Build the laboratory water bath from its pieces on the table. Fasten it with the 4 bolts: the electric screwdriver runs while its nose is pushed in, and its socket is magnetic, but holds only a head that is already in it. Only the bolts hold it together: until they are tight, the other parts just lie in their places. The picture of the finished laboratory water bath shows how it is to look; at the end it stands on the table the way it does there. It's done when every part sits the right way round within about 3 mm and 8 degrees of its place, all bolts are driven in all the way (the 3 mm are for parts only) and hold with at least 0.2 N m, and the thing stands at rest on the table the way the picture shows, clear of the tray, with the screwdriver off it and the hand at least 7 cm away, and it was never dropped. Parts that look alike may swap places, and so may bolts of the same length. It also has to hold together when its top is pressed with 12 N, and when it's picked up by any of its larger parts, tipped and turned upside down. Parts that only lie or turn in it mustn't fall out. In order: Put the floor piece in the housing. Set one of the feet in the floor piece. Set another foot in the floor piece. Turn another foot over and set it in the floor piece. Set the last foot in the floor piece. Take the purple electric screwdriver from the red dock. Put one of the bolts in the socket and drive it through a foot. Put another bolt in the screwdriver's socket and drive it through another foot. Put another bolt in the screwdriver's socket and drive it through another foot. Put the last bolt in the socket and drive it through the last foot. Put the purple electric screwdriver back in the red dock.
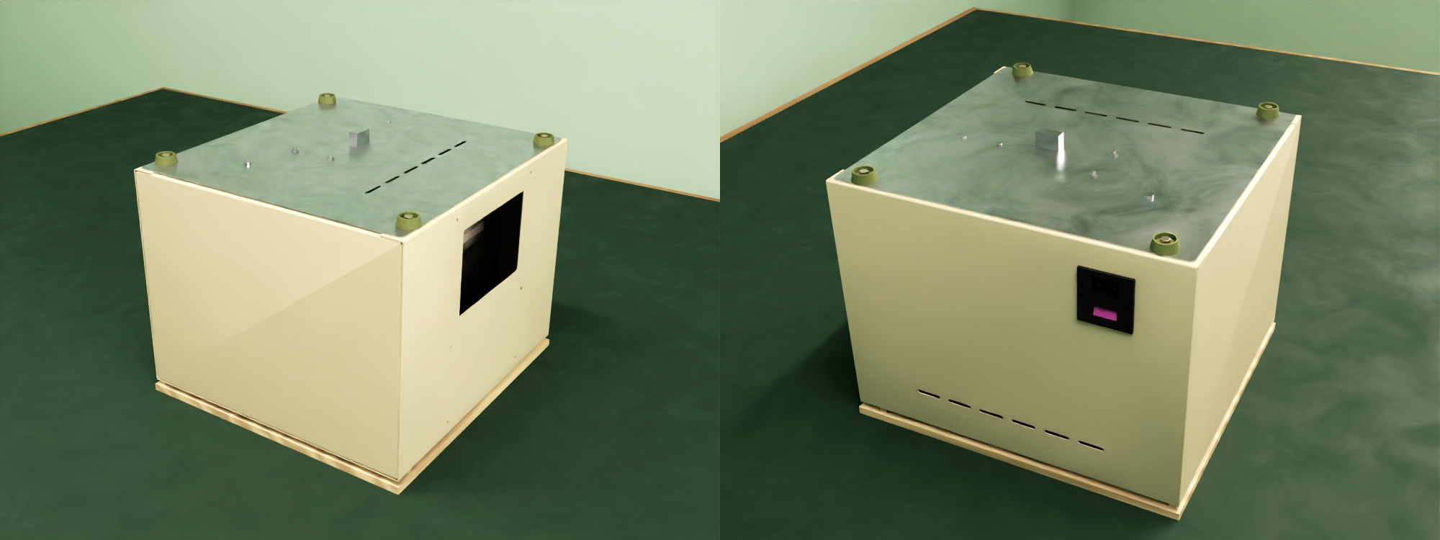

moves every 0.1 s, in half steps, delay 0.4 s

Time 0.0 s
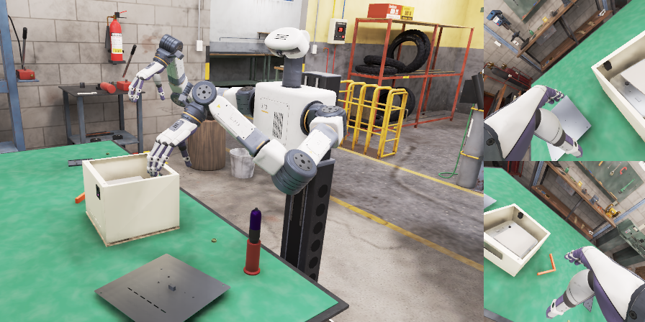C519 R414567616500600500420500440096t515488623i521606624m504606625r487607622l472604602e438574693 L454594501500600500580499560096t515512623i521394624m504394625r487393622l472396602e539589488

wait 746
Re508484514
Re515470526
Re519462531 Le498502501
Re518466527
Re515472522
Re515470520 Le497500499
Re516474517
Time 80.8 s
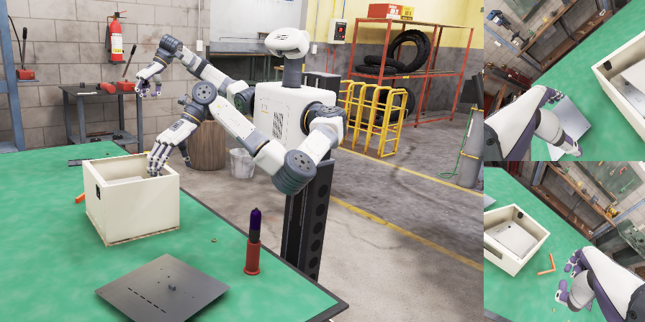C519 R414567616500600500420500440009t517530606i518564607m506543573r490540565l479539558e454545708 L454594501500600500580499560096t515512623i521394624m504394625r487393622l472396602e539589488

R500488500e503484501 L500488500e502484499
R500470500e503466501 L500470500e502466499
R500454500e500452500 L500454500e502452499
R502448499e500446500 L501446502e500446500
R500448500e500448500 L500448500e500448500
R500458500e498456501 L500458500
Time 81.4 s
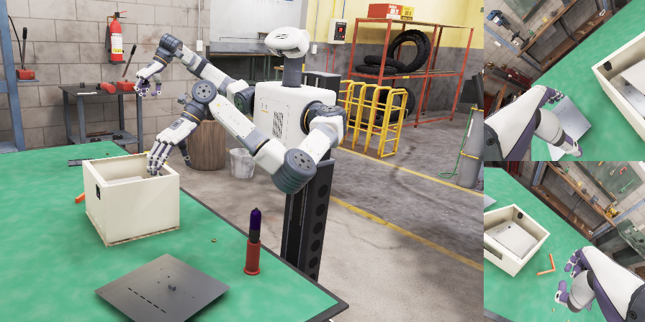C519 R414566616500600500420500440010t517529606i518565608m506543574r490540566l478539559e454544708 L454592501500600500580499560096t515512623i521394624m504394625r487393622l472396602e539588488

R498474501 L500476500
L500492500
hold
hold
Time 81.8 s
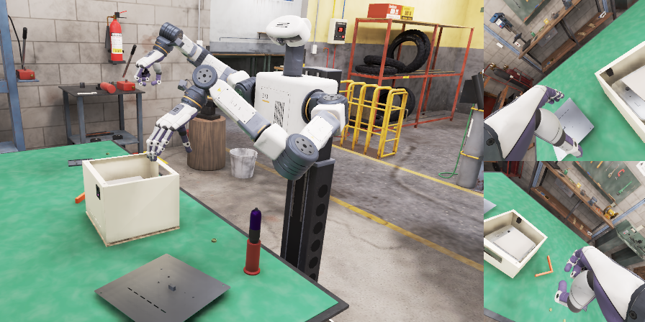C519 R414555616500600500420500440010t517529606i518565608m506543574r490540566l478539559e454534708 L454582501500600500580499560096t515512623i521394624m504394625r487393622l472396602e539578488

hold
hold
hold
B500502501
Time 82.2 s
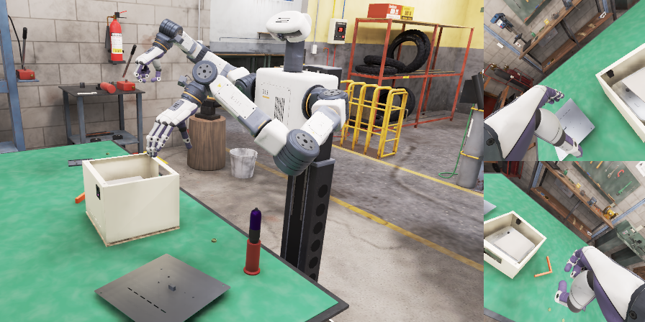C519 R414553616500600500420500440010t517529606i518565608m506543574r490540566l478539559e454531708 L454580501500600500580499560096t515512623i521394624m504394625r487393622l472396602e539575488

B500509502
B500520505
B500531508
B500540510
B501548512
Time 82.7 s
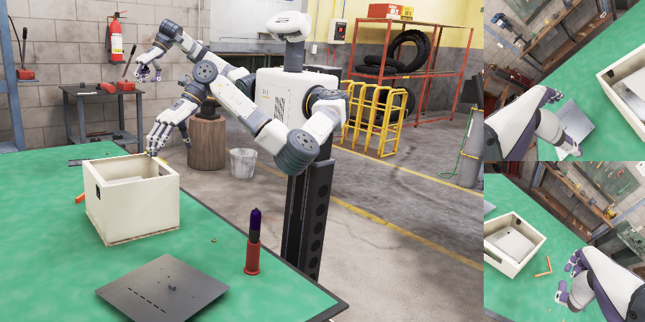C519 R414554616500600500420500440010t517529606i518565608m506543574r490540566l478539559e455531707 L455580500501600500580499561096t515512623i521394624m504394625r487393622l472396602e540575487

B502555514
B502561516
B503565517
B504567517
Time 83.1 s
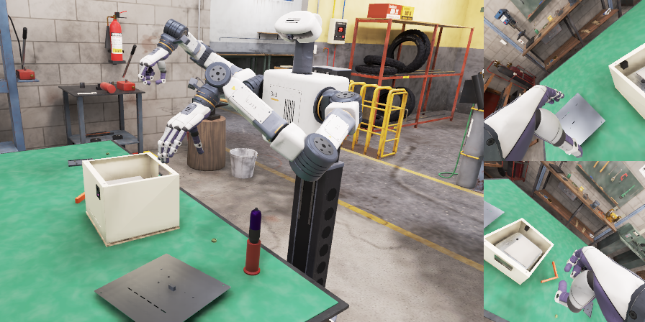C519 R425553598500600500422500437010t517529606i518565608m506543574r490540566l478539559e462531691 L469580484500600500578500563096t515512623i521394624m504394625r487393622l472396602e554575473

B505567517
B506568518
B506565517
B506562516
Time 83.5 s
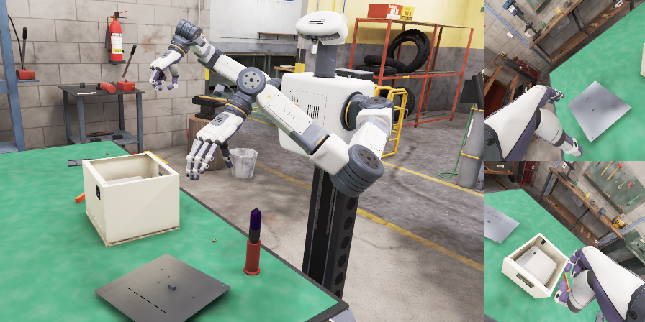C519 R442553568500600500425500434010t517529606i518565608m506543574r490540566l478539559e474531663 L491580456500600500575499567096t515512623i521394624m504394625r487393622l472396602e577575450

B507556515
B507548513
B506540510
B505531508
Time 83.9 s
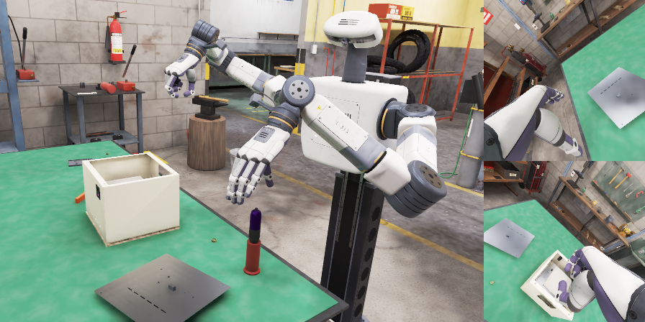C519 R459553538500600500429500430010t517529606i518565608m506543574r490540566l478539559e487531635 L515580429500600501571499570096t515512623i521394624m504394625r487393622l472396602e600575427

B503522506
B502512503
R500500504
hold
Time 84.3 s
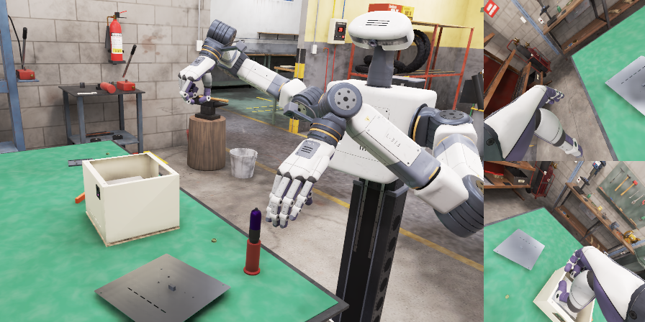C519 R471553518500600500431500427010t517529606i518565608m506543574r490540566l478539559e495531616 L530580411500600501569499573096t515512623i521394624m504394625r487393622l472396602e616575413

hold
hold
hold
hold
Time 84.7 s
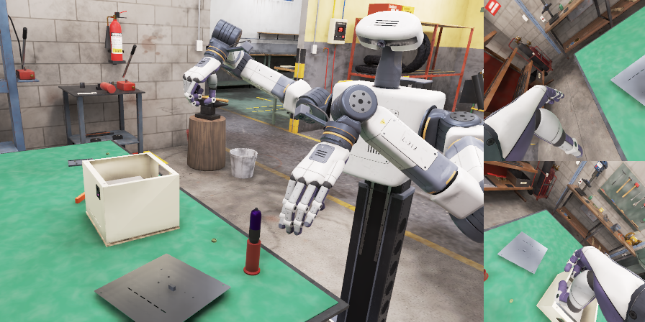C519 R473553515500600500432500427010t517529606i518565608m506543574r490540566l478539559e497531613 L532580408500600501568499573096t515512623i521394624m504394625r487393622l472396602e618575410

hold
hold
hold
hold
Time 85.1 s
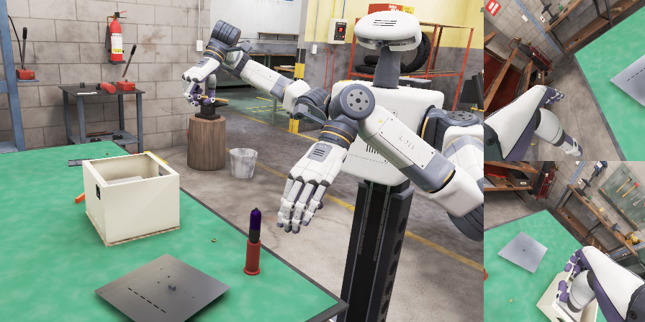C519 R473553516500600500432500427010t517529606i518565608m506543574r490540566l478539559e497531613 L532580409500600500568499573096t515512623i521394624m504394625r487393622l472396602e618575410

hold
hold
hold
R503502497498502496500
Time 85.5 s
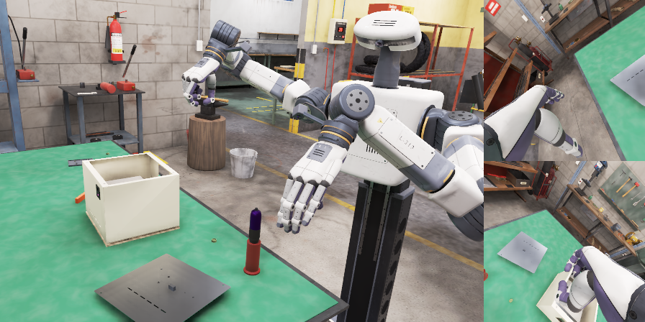C519 R473553516500600500432500427010t517529606i518565608m506543574r490540566l478539559e497531613 L532580409500600500568499573096t515512623i521394624m504394625r487393622l472396602e618575410

R508502488494502490500
R515504479489504483500
R520506470486508476500
R527506461483512468500
R532502452479516459500
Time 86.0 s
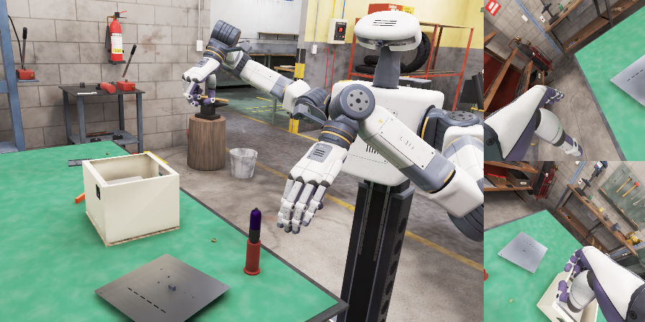C519 R473553515501600499431500428010t517529606i518565608m506543574r490540566l478539559e497530613 L532580409500600500568499573096t515512623i521394624m504394625r487393622l472396602e618575410

R536500446475520450500e494490485
R538496439472524442500
R539488432471528434500
R537482426471534423500e491494478
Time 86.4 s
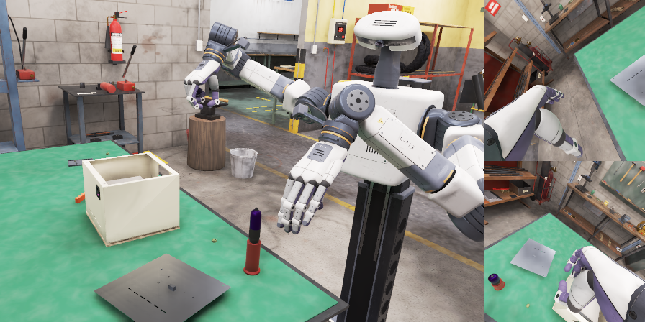C519 R478554510516598490428504431010t517529606i518565608m506543574r490540566l478539559e496530611 L532580409500600500568499573096t515512623i521394624m504394625r487393622l472396602e618575410

R531472422471540415500
R519466421472546406500
R505460418475550398500e485496469
R487456417478556388500
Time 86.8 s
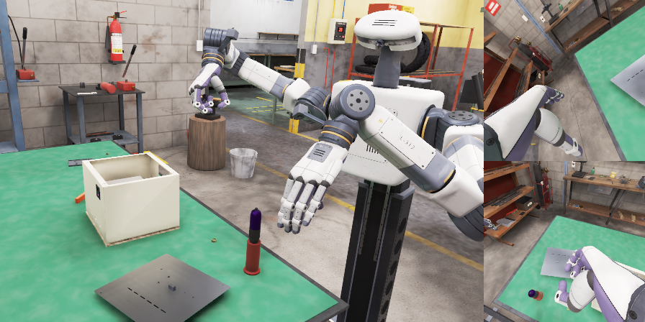C519 R487553497548582468423522440010t517529606i518565608m506543574r490540566l478539559e494528608 L532580409500600500568500573096t515512623i521394624m504394625r487393622l472396602e618575410

R466458417481560380500
R444466422483564375500
R419480425486566367500e481504460
R401498433488568362500
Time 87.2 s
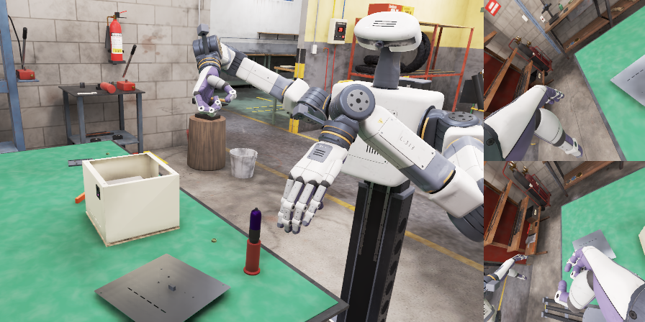C519 R492543477571526434437565457010t517529606i518565608m506543574r490540566l478539559e491527600 L532580409500600500568500573096t515512623i521394624m504394625r487393622l472396602e618575410

R383524442490572355500
R378550455491572357500
R393534460485568370500
R425494460479558392500
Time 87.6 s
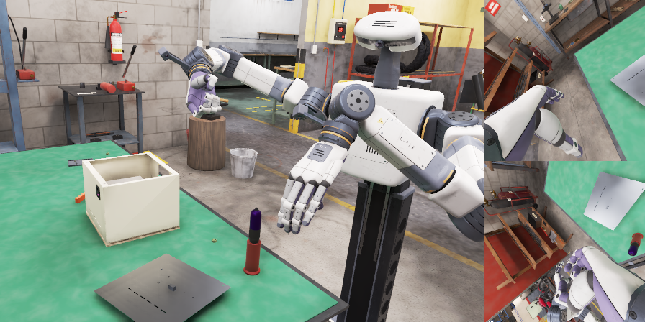C519 R478535461531469410493593465010t517529606i518565608m506543574r490540566l478539559e487527591 L532580409500600500568499573096t515512623i521394624m504394625r487393622l472396602e618575410

R455464460477552408500
R473468466479548413500e502474452
R485482469484546414500e504476453
R494506474488542414500
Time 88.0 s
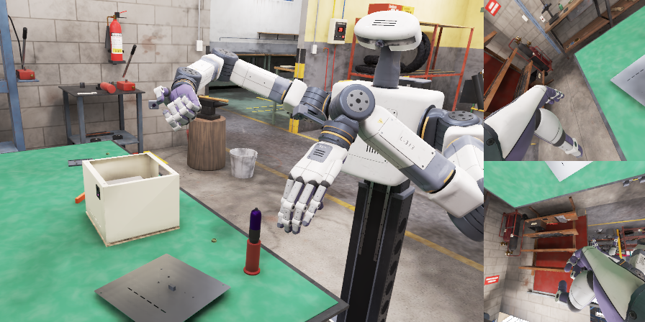C519 R453541452454468417552566446010t517529606i518565608m506543574r490540566l478539559e484529582 L532580409500600500568499573096t515512623i521394624m504394625r487393622l472396602e618575410

R494540481491544406500
R494574492491546400500e502490458
R497590499490548398500
R507590501490550402500e502496462
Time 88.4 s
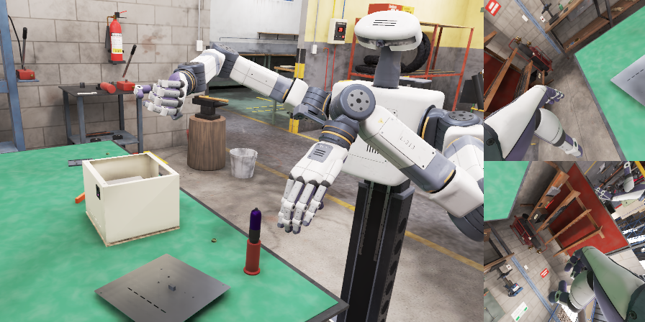C519 R446537446419498441557522421010t517529606i518565608m506543574r490540566l478539559e485524572 L532580409500600500568500573096t515512623i521394624m504394625r487393622l472396602e618575410

R513582501492550408500e504492464
R520574502493550416500e505492465
R526566505495550424500e502496469
R528560506496548432500
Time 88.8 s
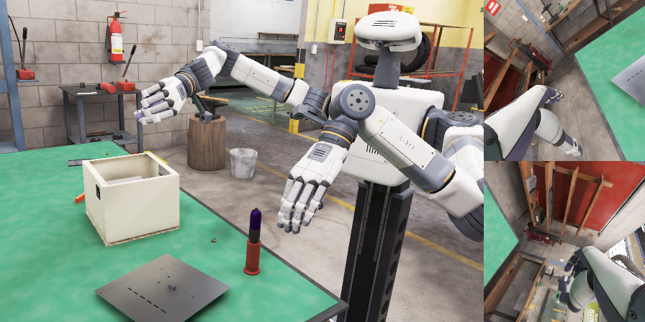C519 R445553445422552466531484406010t517529606i518565608m506543574r490540566l478539559e485523565 L532580409500600500568499573096t515512623i521394624m504394625r487393622l472396602e618575410

R528554506499546440500e504498472
R528548504499542446500
R527536502501538454500e506496478
R525530503500532463500
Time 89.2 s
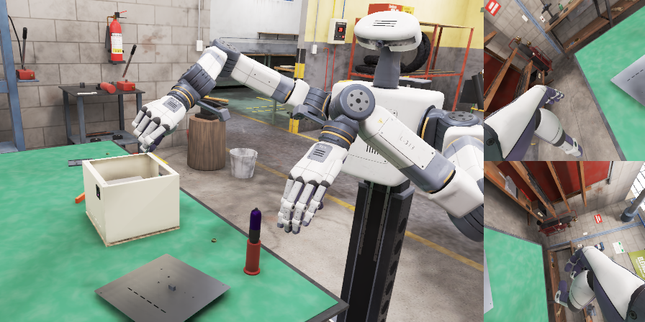C519 R451569447454587485485475404010t517529606i518565608m506543574r490540566l478539559e485523558 L532580409500600500568499573096t515512623i521394624m504394625r487393622l472396602e618575410

R521524504500528470500
R517520504501522476500e504498488
R512516502503518481500
R509512501504512488500
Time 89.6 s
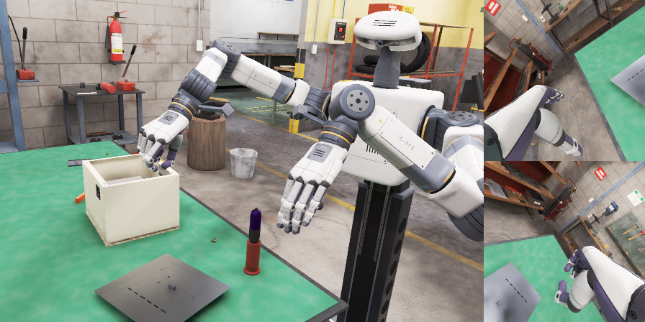C519 R457578448481598492454484412010t517529606i518565608m506543574r490540566l478539559e486523555 L532580409500600500568499573096t515512623i521394624m504394625r487393622l472396602e618575410

R504508500501506493500
hold
hold
hold
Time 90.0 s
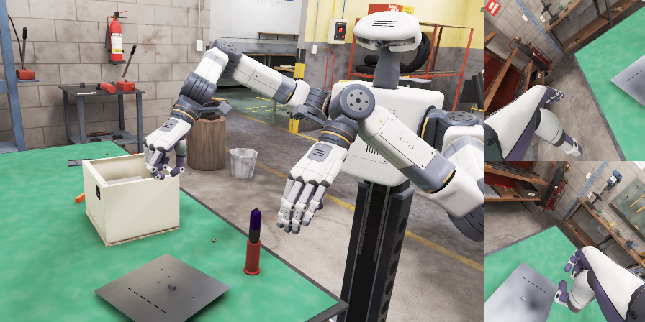C519 R461583449499600495437496422010t517529606i518565608m506543574r490540566l478539559e487522552 L532580409500600500568499573096t515512623i521394624m504394625r487393622l472396602e618575410

hold
hold
hold
hold
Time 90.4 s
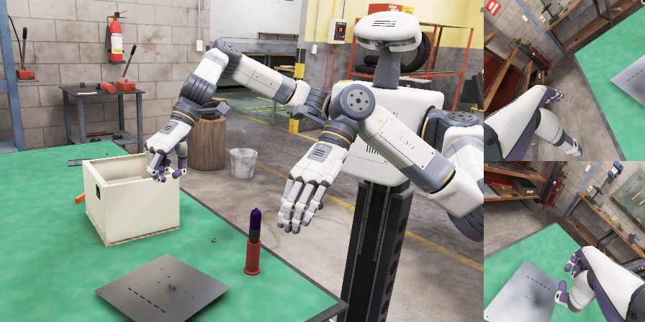C519 R462584449501600495436497423010t517529606i518565608m506543574r490540566l478539559e487523552 L532580409500600500568499573096t515512623i521394624m504394625r487393622l472396602e618575410

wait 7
R500510500
R502528499
R502552499e486534497
R499574498
R496592502
R497604503
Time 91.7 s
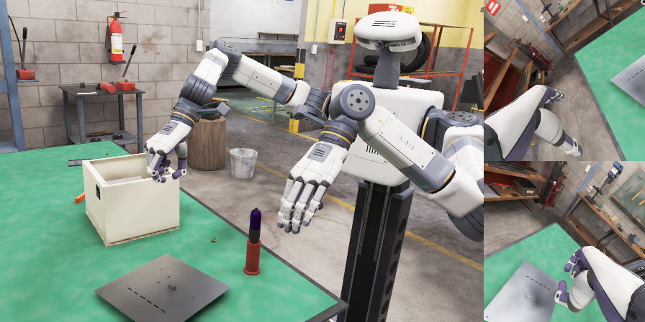C519 R462586449501600495436497423010t517529606i518565608m506543574r490540566l478539559e486524551 L532580409500600500568500573096t515512623i521394624m504394625r487393622l472396602e618575410

R499608503e484562492
R501606502
R500606500
R498608501
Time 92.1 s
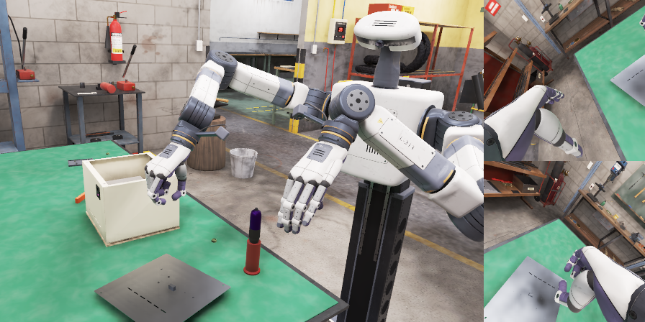C519 R461603449501600496436497423010t517529606i518565608m506543574r490540566l478539559e483533550 L532580409500600500568499573096t515512623i521394624m504394625r487393622l472396602e618575410

R500610500
R503606501e502554478
R504600500
R501596502
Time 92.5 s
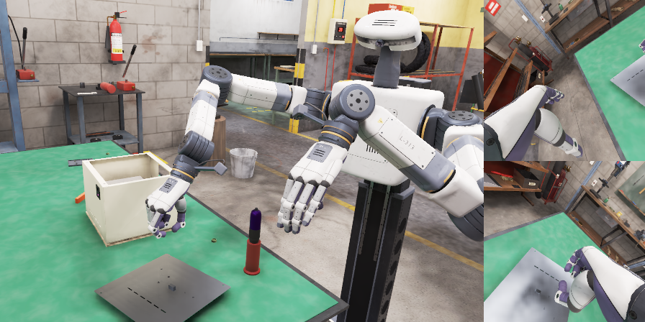C519 R461621449501600495436497423010t517529606i518565608m506543574r490540566l478539559e481542548 L532580409500600500568499573096t515512623i521394624m504394625r487393622l472396602e618575410

R500578500
R501560502
R502534499e504520490
R501516497
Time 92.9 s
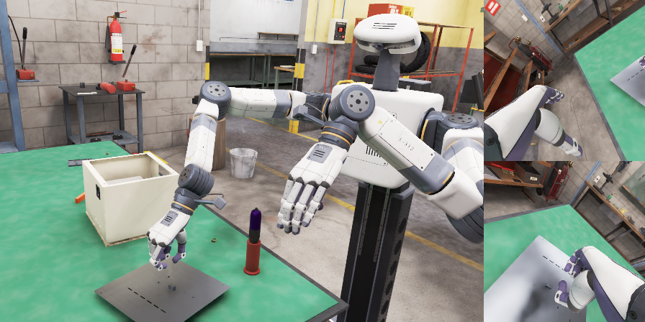C519 R462645449501600495436497423010t517529606i518565608m506543574r490540566l478539559e481557543 L532580409500600501568499573096t515512623i521394624m504394625r487393622l472396602e617576410

hold
hold
hold
hold
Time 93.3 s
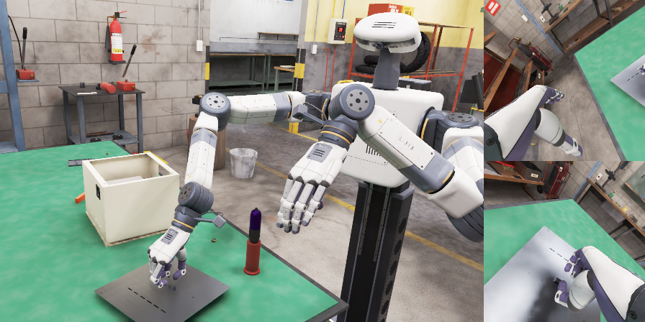C519 R462653449501600495436497423010t517529606i518565608m506543574r490540566l478539559e482562541 L532579409500600500568499573096t515512623i521394624m504394625r487393622l472396602e618575410

hold
hold
hold
hold
hold
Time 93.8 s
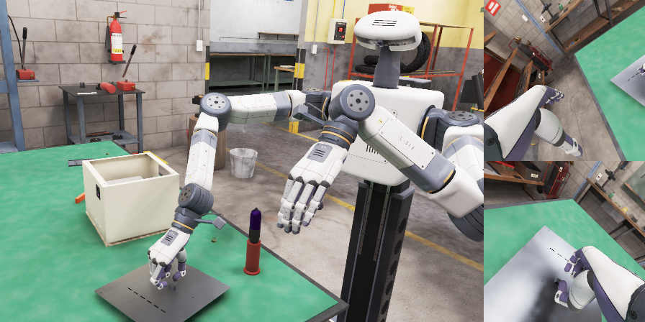C519 R462654449501600495436497423010t517529606i518565608m506543574r490540566l478539559e482562541 L532580409500600500568499573096t515512623i521394624m504394625r487393622l472396602e618575410

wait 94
R501502502
R503510503
R503516503
R502520504
R499518503
R499516503
R498510501
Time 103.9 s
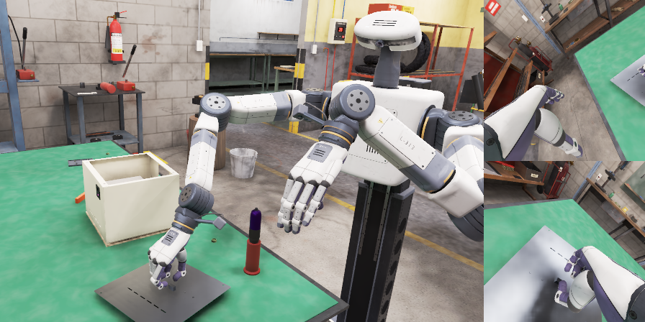C519 R462655449501600495436497423010t517529606i518565608m506543574r490540566l478539559e482563541 L532580409500600500568499573096t515512623i521394624m504394625r487393622l472396602e618575410

R498510501
R500510500
R501508502
hold
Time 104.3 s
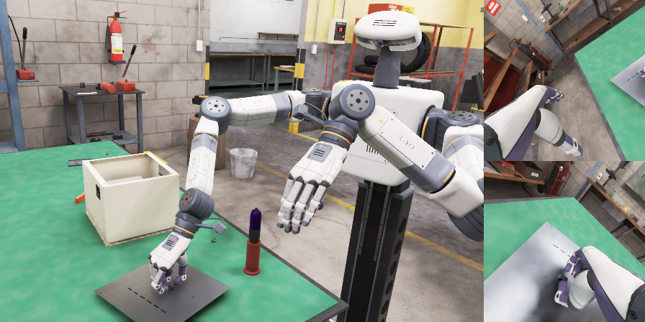C519 R462658450501600495436497423010t517529606i518565608m506543574r490540566l478539559e482565540 L532580409500600500568499573096t515512623i521394624m504394625r487393622l472396602e618575410

hold
R500504500
hold
hold
